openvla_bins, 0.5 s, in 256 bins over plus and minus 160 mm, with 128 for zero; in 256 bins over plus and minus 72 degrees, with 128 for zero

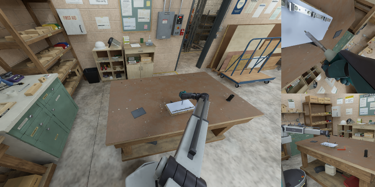R 429 -6 1017, -24 -51 82, -90 44 1, 0, tips 36 65 101, 19 32 73, 5 28 74, -9 26 68, -20 28 68. Base. Camera 872, 0 -74 -67

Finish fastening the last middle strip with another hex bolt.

201 137 112 132 127 142 0 128 128 128 128 128 128 128 128 128 128 128 128 128 128 128 128 128 128
